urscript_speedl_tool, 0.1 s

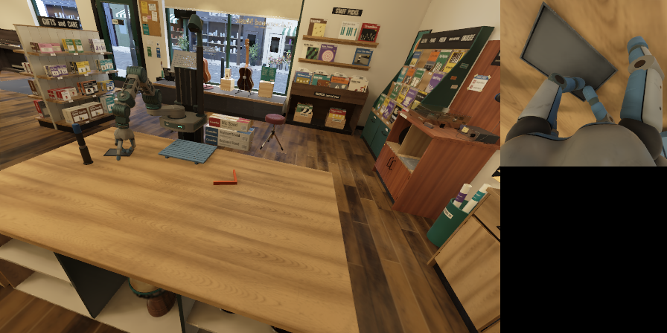R -724 671 1190, -10 100 0, 99 10 5, 2, tips 0 -10 156, 100 0 155, 0 11 156, -100 0 155. Base. Camera 695, 5 51 86, 99 -10 0

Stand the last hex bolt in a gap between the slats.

speedl(in_tool([-0.003, 0.002, -0.072, 0.00, 0.00, 0.00]), a=5)
rq_move(255)
set_thumb([0.000, 0.000, 0.000])
set_index([0.000, 0.000, 0.000])
set_middle([0.000, 0.000, 0.000])
set_ring([0.000, 0.000, 0.000])
set_base([0.000, 0.000, 0.00])
